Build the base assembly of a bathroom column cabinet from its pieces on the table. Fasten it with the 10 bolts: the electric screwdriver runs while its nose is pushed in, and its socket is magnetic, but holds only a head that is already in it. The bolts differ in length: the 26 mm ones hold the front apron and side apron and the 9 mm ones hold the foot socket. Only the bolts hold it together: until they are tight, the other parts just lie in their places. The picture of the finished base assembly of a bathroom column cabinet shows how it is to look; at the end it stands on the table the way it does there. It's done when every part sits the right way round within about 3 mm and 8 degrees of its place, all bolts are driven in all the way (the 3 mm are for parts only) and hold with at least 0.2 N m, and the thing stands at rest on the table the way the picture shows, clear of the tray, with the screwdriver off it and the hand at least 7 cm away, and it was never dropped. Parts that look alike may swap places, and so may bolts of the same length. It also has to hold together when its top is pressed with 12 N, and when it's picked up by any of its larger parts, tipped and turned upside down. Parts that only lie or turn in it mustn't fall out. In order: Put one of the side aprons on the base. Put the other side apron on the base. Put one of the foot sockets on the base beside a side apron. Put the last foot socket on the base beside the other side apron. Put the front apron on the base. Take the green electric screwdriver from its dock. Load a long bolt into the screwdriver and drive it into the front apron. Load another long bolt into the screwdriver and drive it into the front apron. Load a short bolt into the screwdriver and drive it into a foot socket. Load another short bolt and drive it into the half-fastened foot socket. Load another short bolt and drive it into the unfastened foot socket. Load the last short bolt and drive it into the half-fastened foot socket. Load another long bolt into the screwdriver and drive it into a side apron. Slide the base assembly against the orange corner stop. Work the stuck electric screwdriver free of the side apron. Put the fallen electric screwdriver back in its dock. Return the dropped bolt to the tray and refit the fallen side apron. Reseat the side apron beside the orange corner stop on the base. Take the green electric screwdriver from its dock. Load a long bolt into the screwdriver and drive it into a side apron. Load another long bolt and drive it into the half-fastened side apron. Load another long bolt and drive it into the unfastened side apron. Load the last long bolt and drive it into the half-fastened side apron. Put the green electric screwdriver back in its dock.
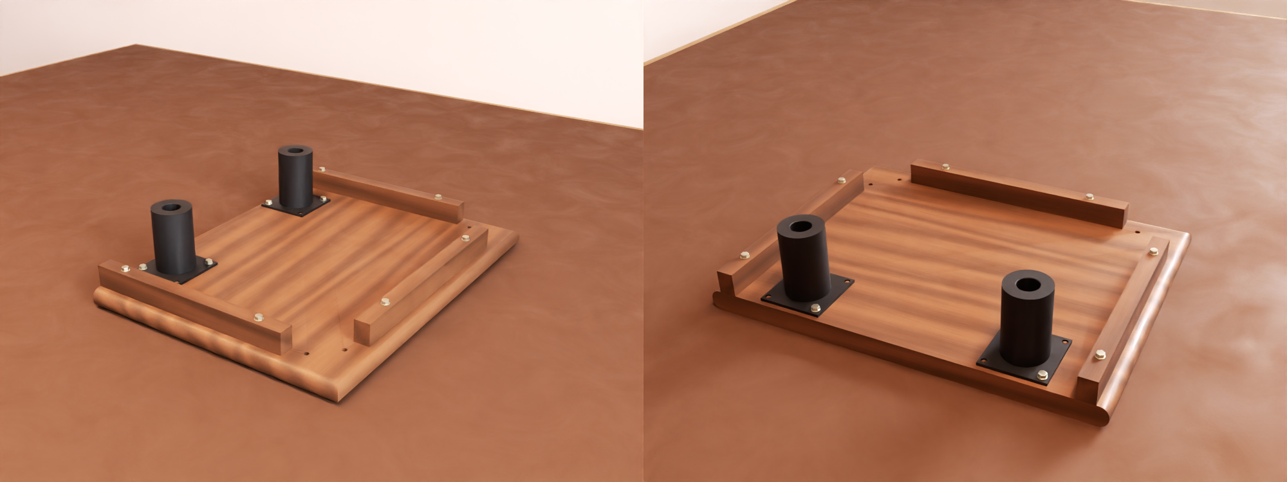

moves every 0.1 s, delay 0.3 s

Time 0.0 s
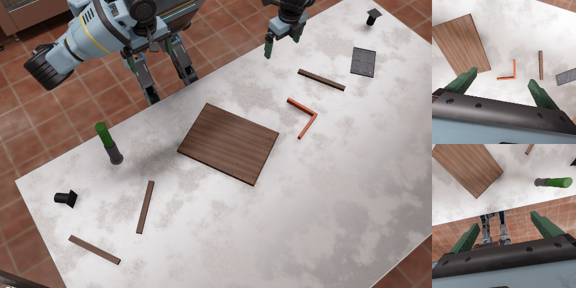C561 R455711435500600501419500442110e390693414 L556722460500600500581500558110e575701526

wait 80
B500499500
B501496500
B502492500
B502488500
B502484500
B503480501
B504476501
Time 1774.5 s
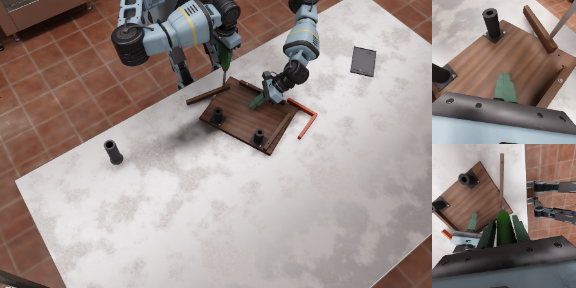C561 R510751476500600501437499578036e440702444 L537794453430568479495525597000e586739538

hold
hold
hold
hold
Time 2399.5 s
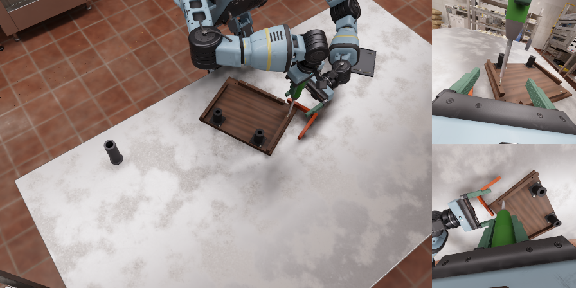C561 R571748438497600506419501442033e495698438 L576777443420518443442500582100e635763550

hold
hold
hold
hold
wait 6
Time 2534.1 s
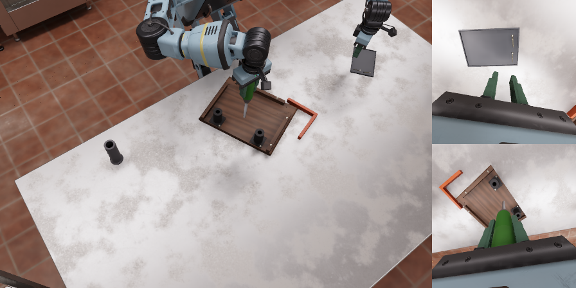C561 R528738427498600503419500442033e458701449 L648785508499600501458501409026e646707580

L501508498
L500504500500500500500
hold
hold
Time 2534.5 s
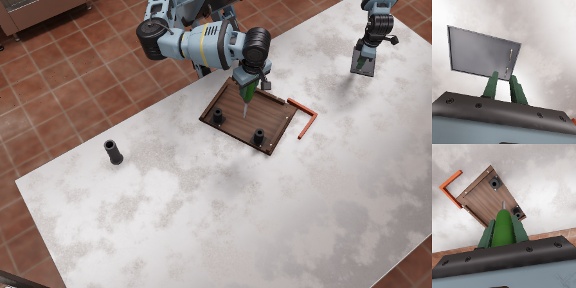C561 R528738427498600503419500442033e458701449 L651793504499600500473500404026e645710576

hold
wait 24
L500500500500500500490
L501501498
L502503496500500500484
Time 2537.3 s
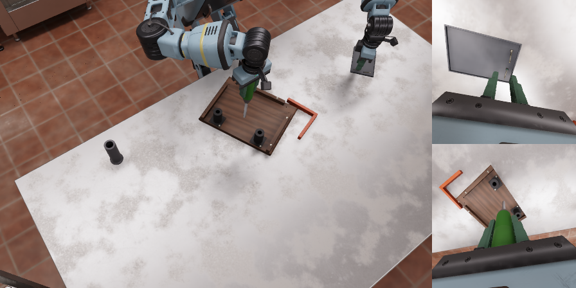C561 R528738427498600503419500442033e458701449 L651794504499600500472500404026e645710576

L503504494
L502504493
L502504494
L502505496
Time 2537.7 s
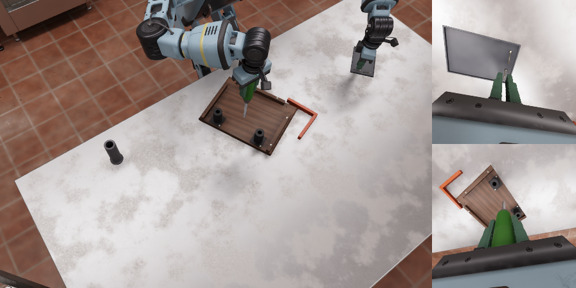C561 R528738427498600503419500442033e458701449 L652795503499600500472500404000e645711574

L501506499
L501506501
L502503503
L502501506
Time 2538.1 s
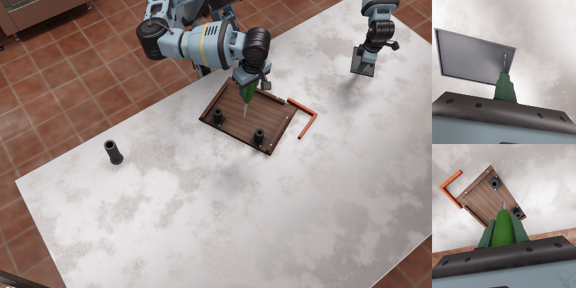C561 R528738427498600503419500442033e458701449 L653797501499600500472500404000e644713572

L501501509
L501500510
L501501510
L501501509
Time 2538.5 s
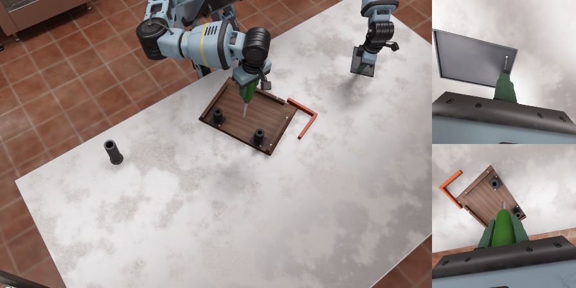C561 R528738427498600503419500442033e458701449 L653798502499600500472500404000e645713574

L501501508
L501501506
hold
L500500502
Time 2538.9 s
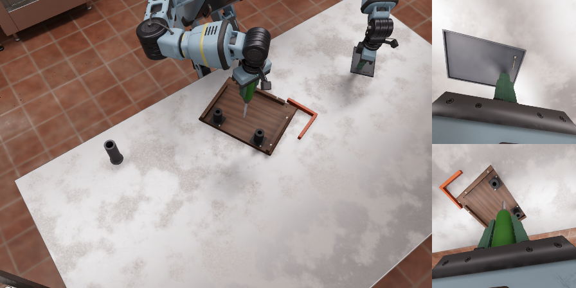C561 R528738427498600503419500442033e458701449 L654798507500600500472500404000e646712577

L500497501
L500494500500498500515
L497493497500492500500
L495493496500486500521
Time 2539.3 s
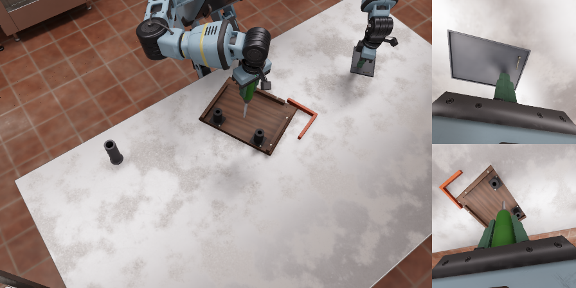C561 R528738427498600503419500442033e458701449 L654798508499600500472500404000e646712578

L493494496500484500500
L494496497500484500500
L495497498500488500500
L497498499500493500500
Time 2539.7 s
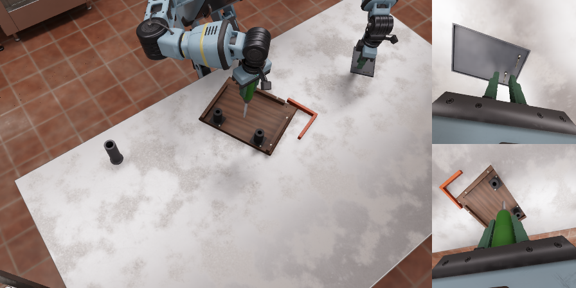C561 R528738427498600503419500442033e458701449 L653795507500600500487500401026e646710578

L498499500500497500500
L499500500
hold
hold
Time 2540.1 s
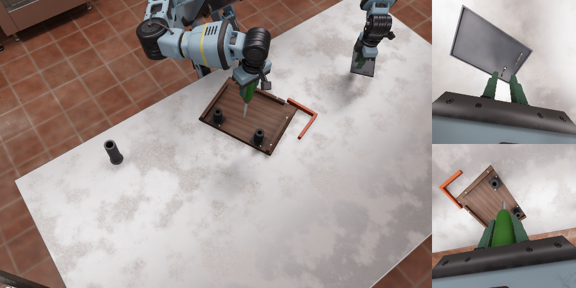C561 R528738427498600503419500442033e458701449 L651794506500600500502500400026e646710577

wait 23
L500502501500501500490
L501505501500506500500
L502509502500509500488
L501510502500508500500
L501510501500506500500
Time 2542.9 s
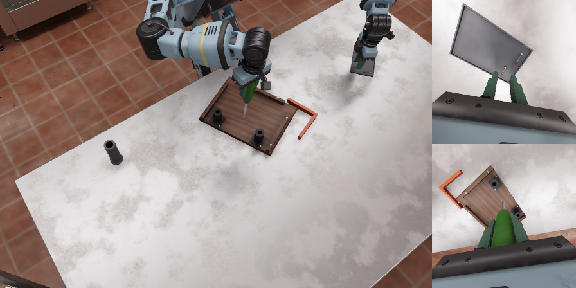C561 R528738427498600503419500442033e458701449 L651794506500600500501500400018e646711577

L500509500
L499507500
hold
hold
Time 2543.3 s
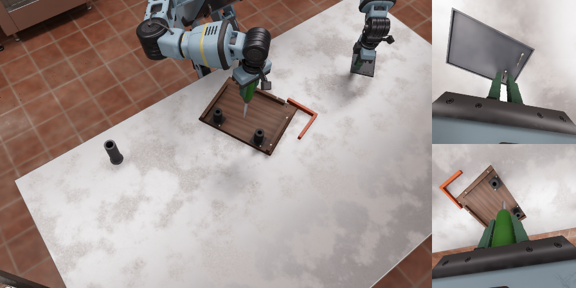C561 R528738427498600503419500442033e458701449 L651799507499600500490500401013e646713577

L500502500500500500487
hold
hold
hold
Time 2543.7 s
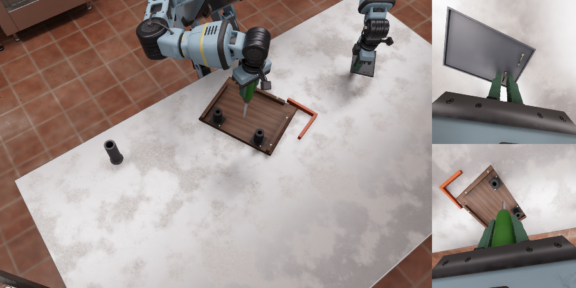C561 R528738427498600503419500442033e458701449 L651799507500600500490500401013e646713577

hold
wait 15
L500497502e500495500
L500491502500500500500
L494481497496504500500
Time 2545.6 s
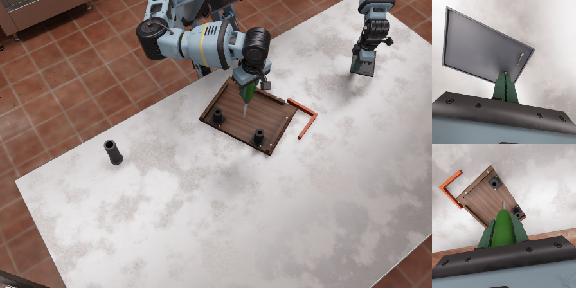C561 R528738427498600503419500442033e458701449 L651799506500600500490500401002e646713577

L487474493491510501500
L479479489485516502500
L472491486480522503500
L468496485477525503500
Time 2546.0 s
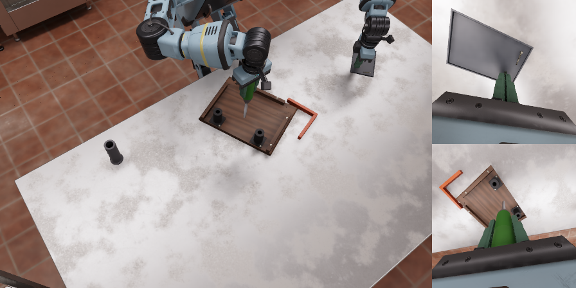C561 R528738427498600504419500442033e458701449 L649794506500600496485496401002e647709581

L466495486475526503500
L465495488475526503500e503511522
L465496488475525503500
R503499504500501500500 L466496487475525503500
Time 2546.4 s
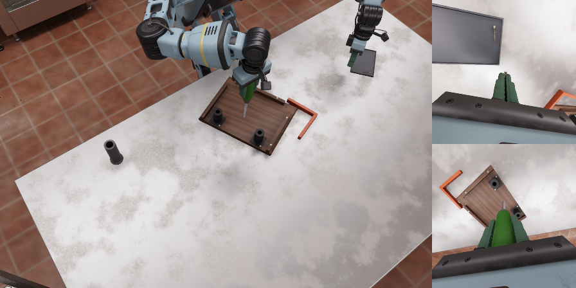C561 R528738427498600504419500442033e458701449 L637789500490594467454466418002e649712591

R506498509500502500500 L466496488476526503500e499530512
R513496518500503500500e506493501 L467495489476526503500e496541510
R518495528500504500500e510487501 L468495489477525503500e491548507
R524494536500506500500 L469494491477524503500e487549503
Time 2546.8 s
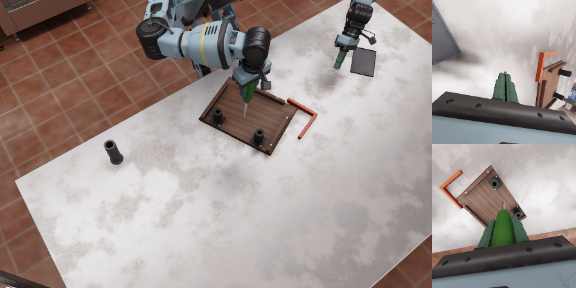C561 R529738429498600504418500443033e459701449 L621787494468576443431440459002e649721598

R528495540500507500500 L468496494476524503500
R530494543500507500500 L466497494476525503500
R530491546500508499500e527490504 L464495494476525502500
R530493546501508500500 L464495494476526502500
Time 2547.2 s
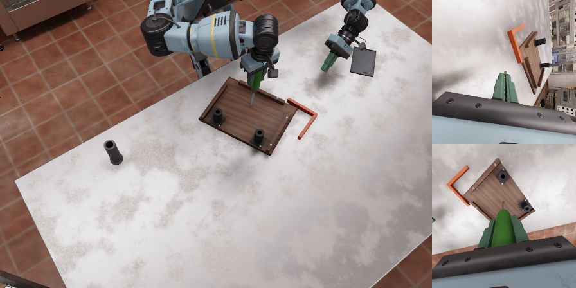C561 R538736442498600503414500449033e466697449 L607784490442553438427432510002e644741599

R529495546501508500500 L464495494476526503500
R529494543500508499500 L465494494476526503500
R526495541500507499500 L466496495476526502500
R523495537500506500500e527490510 L467496496475525502500
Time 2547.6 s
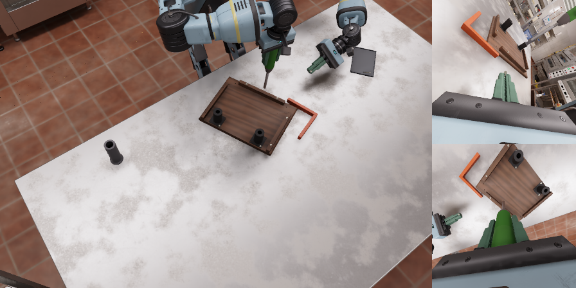C561 R551733462497600504408499460033e479693452 L591782487418529450444443560002e636756589

R519498530500506500500 L467497497476525502500
R514504520 L469497497478524502500
R508513510501502500500 L472500498480522502500e475501458
R505512504e504505501 L479498498484517501500
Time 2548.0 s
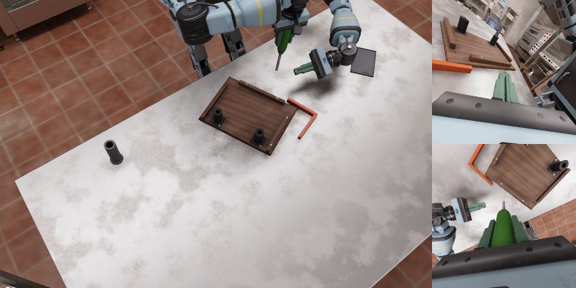C561 R562731479498600503405499470033e491689456 L577780485403511478476471593002e624760570

R503511500500501500500 L487499499490510500500e487497480
R502504499 L494498500495505500500
R501501500 L498499500498502500500
hold
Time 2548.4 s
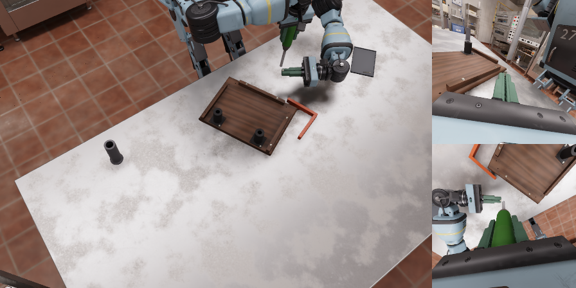C561 R566737483498600504404499473033e494691457 L566780484400506505505497600002e615761556

hold
hold
hold
hold
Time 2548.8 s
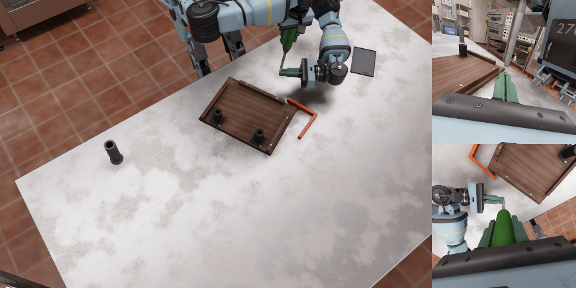C561 R566738483498600504404499473033e494691457 L565779484401507508508500600002e614760555

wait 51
R500500500
R499502500
R499503501
R500503501 L500499500
R500503501
R500503501
